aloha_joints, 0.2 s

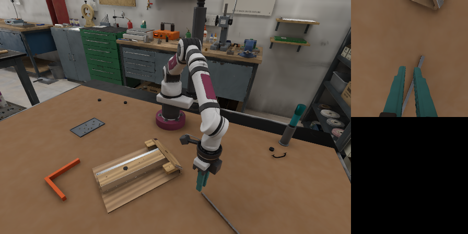R joints -36 50 72 -19 68 -53, 407 291 93, 0 -1 -100, -94 33 0, 14. Camera 785 337 599, -78 -30 -55, -39 92 4
[-0.627, 0.871, 1.262, -0.338, 1.188, -0.927, 0.17]

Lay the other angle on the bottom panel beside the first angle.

[-0.684, 0.972, 1.156, -0.324, 1.187, -0.706, 0.17]
